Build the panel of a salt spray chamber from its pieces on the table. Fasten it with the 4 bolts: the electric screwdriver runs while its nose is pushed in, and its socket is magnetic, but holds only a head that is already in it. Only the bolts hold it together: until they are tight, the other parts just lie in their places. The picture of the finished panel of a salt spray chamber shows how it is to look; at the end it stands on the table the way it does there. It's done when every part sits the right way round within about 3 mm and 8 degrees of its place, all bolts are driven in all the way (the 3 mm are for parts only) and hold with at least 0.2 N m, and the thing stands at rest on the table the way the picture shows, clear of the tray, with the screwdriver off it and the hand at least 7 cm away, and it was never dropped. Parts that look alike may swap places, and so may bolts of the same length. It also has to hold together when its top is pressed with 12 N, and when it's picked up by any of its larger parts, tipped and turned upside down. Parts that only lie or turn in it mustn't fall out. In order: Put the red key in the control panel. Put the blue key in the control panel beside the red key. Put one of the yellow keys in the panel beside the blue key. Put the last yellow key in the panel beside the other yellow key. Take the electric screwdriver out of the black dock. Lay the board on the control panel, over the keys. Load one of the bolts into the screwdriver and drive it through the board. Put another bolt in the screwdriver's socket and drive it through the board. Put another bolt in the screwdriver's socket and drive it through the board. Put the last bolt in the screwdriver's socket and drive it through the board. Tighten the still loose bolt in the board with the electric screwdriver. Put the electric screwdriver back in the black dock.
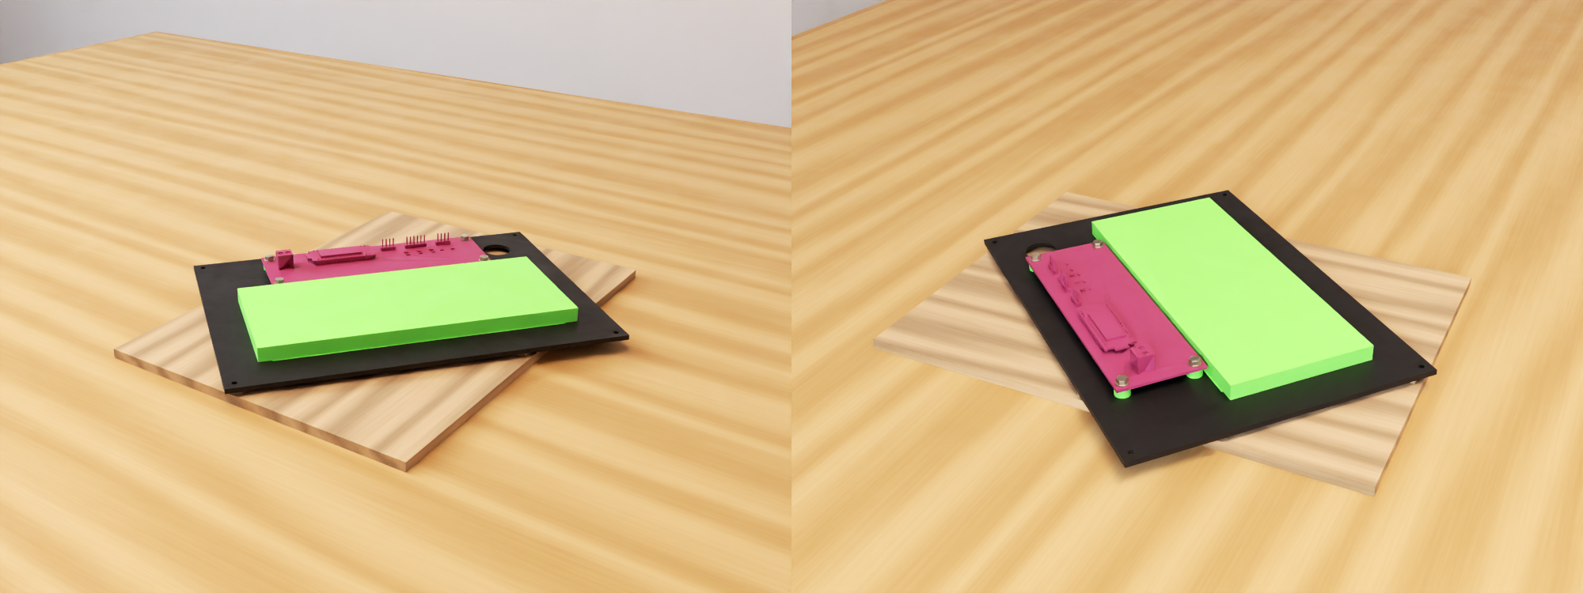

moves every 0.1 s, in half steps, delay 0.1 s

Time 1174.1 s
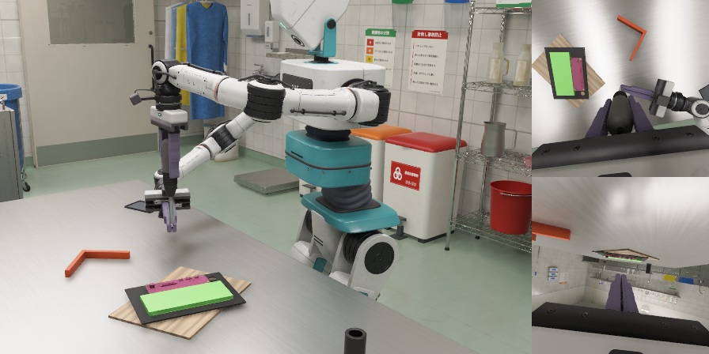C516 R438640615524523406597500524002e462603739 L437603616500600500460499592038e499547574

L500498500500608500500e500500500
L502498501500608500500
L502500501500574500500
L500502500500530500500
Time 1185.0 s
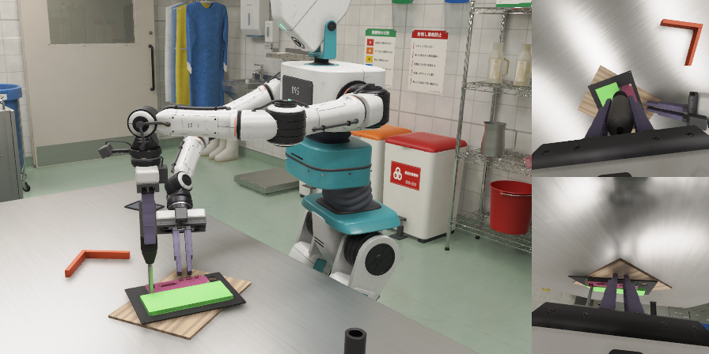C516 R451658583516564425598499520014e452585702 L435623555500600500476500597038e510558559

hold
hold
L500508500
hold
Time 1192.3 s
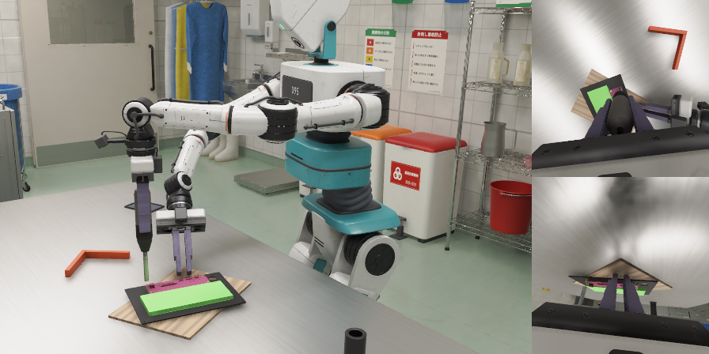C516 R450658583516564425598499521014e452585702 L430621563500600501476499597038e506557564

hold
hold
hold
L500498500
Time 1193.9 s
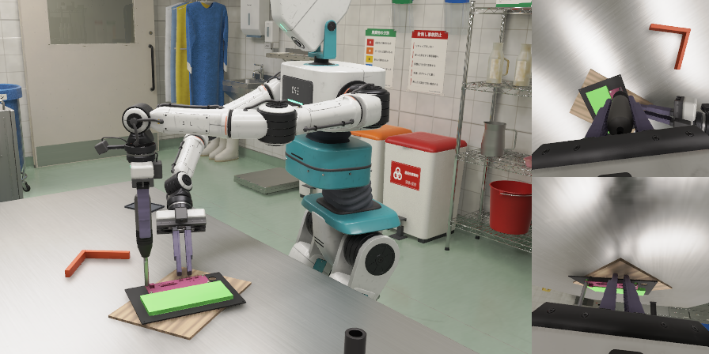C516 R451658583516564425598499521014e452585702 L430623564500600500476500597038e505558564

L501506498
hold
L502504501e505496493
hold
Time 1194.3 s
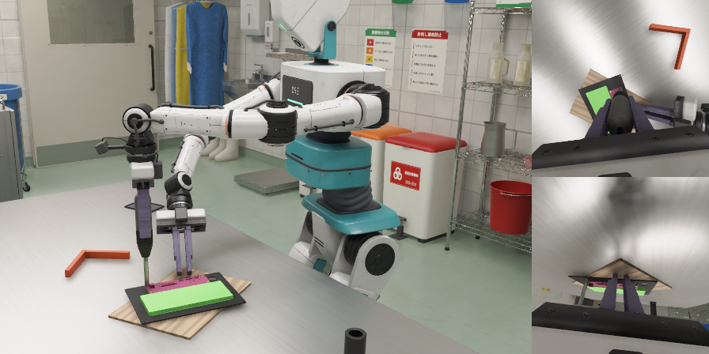C516 R451658583516564425598499521014e452585702 L431623564500600501476499597038e506558563

L501504503
L499504502500500500500
L500504500
hold
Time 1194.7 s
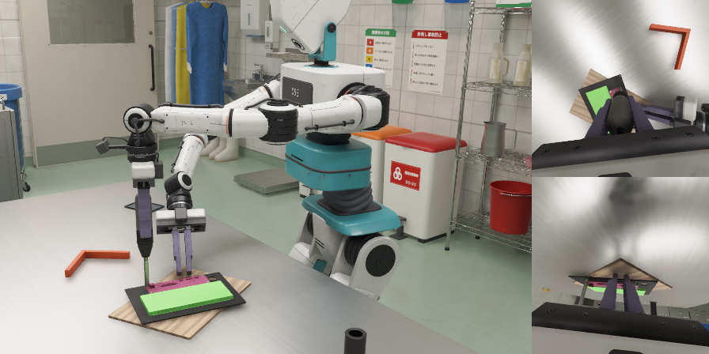C516 R450658583516564425598499520014e452585702 L431623564500600500475500597038e506558563

L500506500
L500508500
hold
hold
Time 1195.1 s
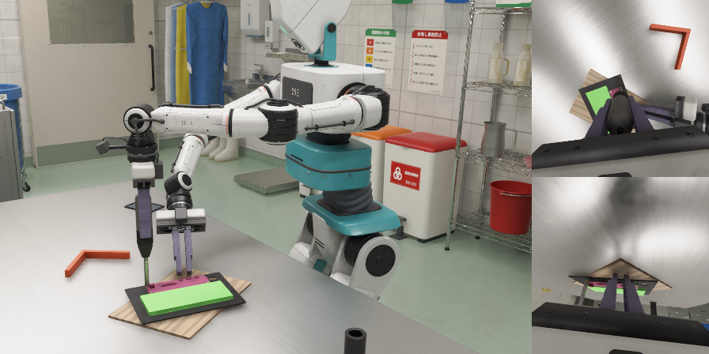C516 R450658583516564425598499520014e452585702 L431624564500600500475500597038e506558563

hold
hold
L500508500
hold
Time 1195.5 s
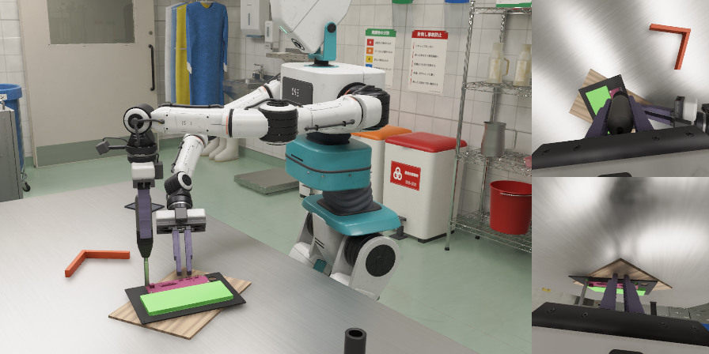C516 R450658583516564425598499520014e452585702 L431624564500600500475500597038e506558563

hold
hold
hold
hold
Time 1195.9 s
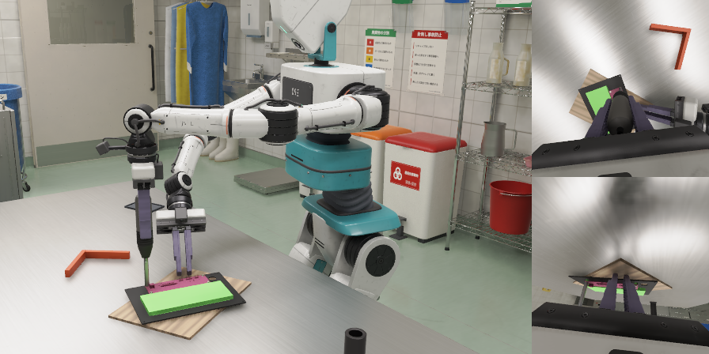C516 R450658583516564425598499520014e452585702 L431624564500600500475500597038e506558563

L501508498
hold
L500508500
hold
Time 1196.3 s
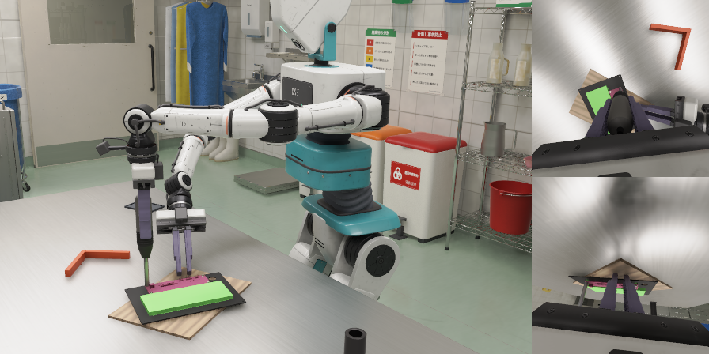C516 R450658583516564425598499520014e452585702 L431624564500600500475500597038e506558563

L498508499
hold
hold
L500508500
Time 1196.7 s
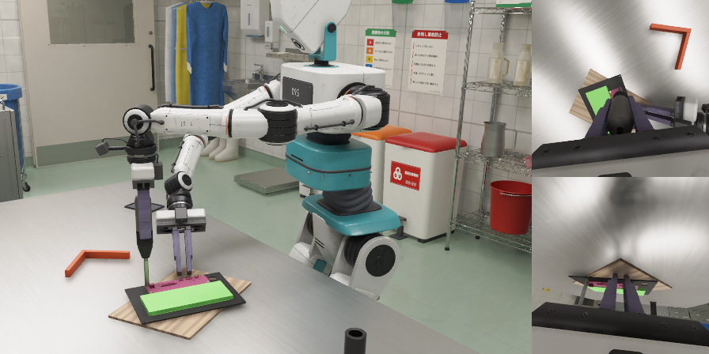C516 R450658583516564425598499520014e452585702 L431624564500600500475500597038e506558564

hold
hold
hold
L500510500
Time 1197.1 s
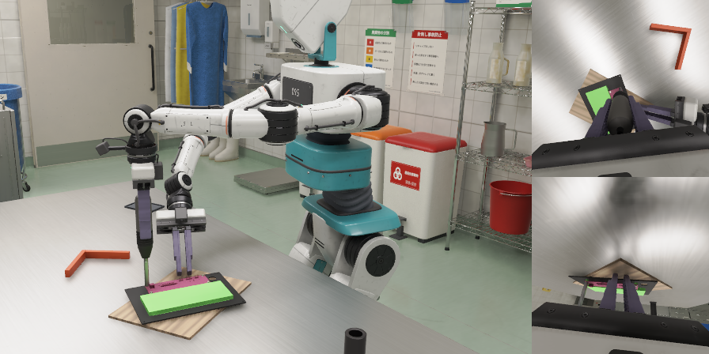C516 R450658583516564425598499520014e452585702 L431624564500600500475500597038e506558564

hold
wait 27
L500506500
L500502500
L501498498
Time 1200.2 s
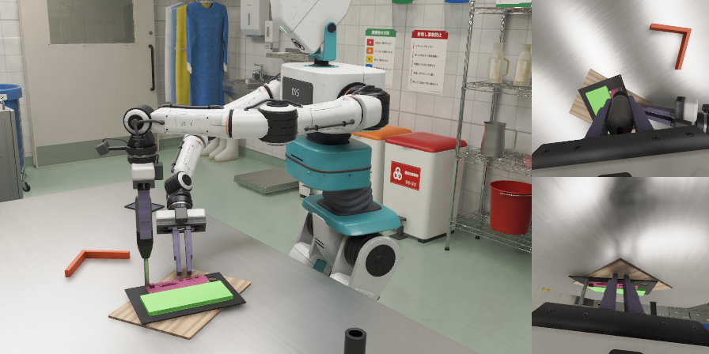C516 R450658583516564425598499520014e452585702 L431624564500600500475500597038e506558563

L501492498
L500480500
L500464500
L499432502
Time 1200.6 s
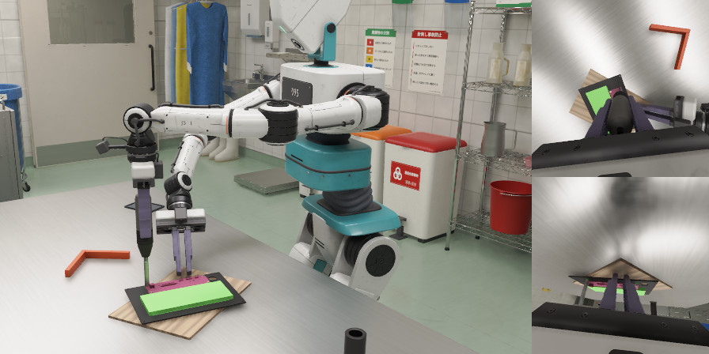C516 R450658583516564425598499520014e452585702 L431621564500600500475500597038e506556563

R501504503 L499414502
R501496509 L506402496
R500486517 L515402489
R493464527 L539422468e530462473
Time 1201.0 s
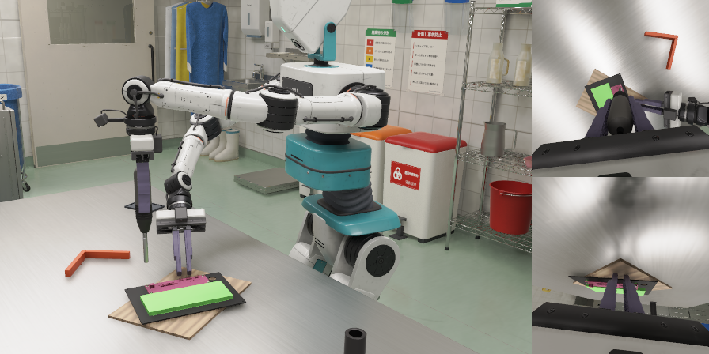C516 R450658584516564425598499521014e451584704 L432603563500600500476500597038e506547564

R492446540501496503521 L563452450
R491432548507486516500 L576478440
R492424553512476529500 L581492440
R494422552516468535500e483400521 L582498441e576504445
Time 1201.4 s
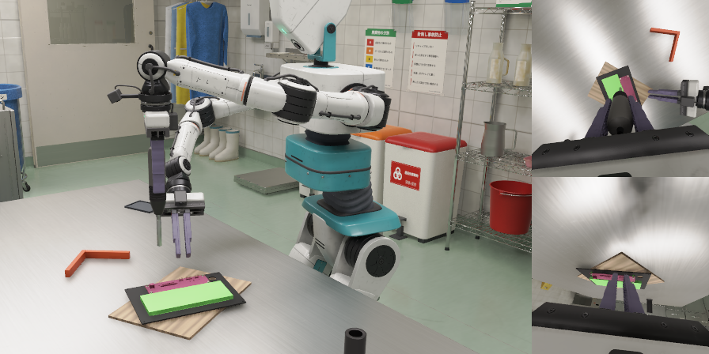C516 R448645594515568428596507527019e444568712 L445594552499600500476500597038e521546551

R497426550517464537500 L581500440
R494452569520460536500 L579498437
R488486594521458534500 L581496438
R487500607520458532500 L580498442
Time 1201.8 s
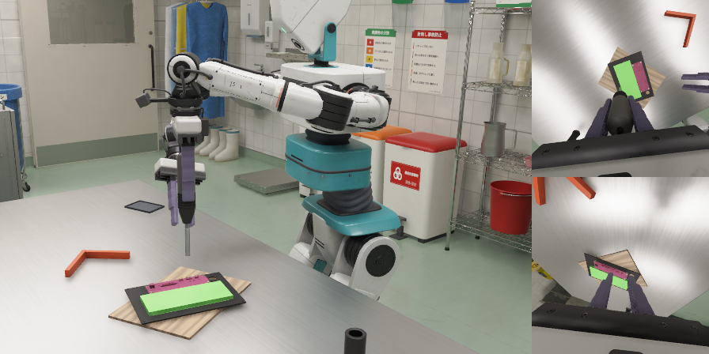C516 R447632608513580442580526554035e443553720 L463594538499600500476499597038e538547541

R489502608520456532500e502468555 L581500444
R489500608520454530500 L582498441e572502482
R489500608522454526500 L579496437
R489498608523454524500 L573496443
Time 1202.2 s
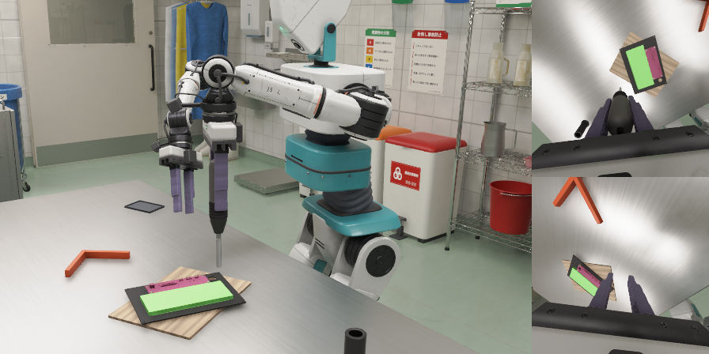C516 R444632632509590458550533580035e444547733 L481594525499600500476499597038e555549537

R491498608523452522500e511474548 L560498453
R492500611522450520500 L544498466
R490500610523450518500 L528498479
R489498612524450514500e516482545 L515498491
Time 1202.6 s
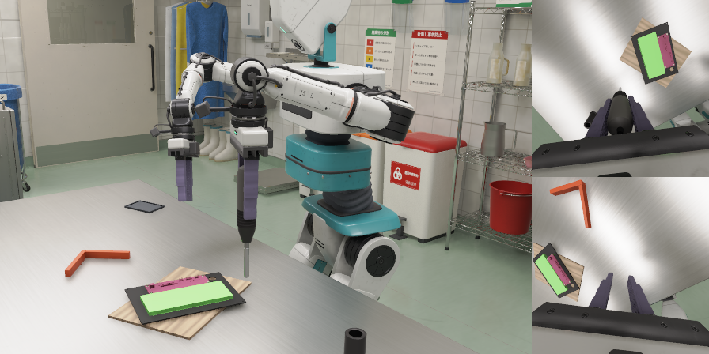C516 R441632656505597475513524596035e447543745 L493594515500600501476499597038e563550536

R492496611525450512500
R492496611526450511500
R491498608525452508500
R493496597517466505500e524492548
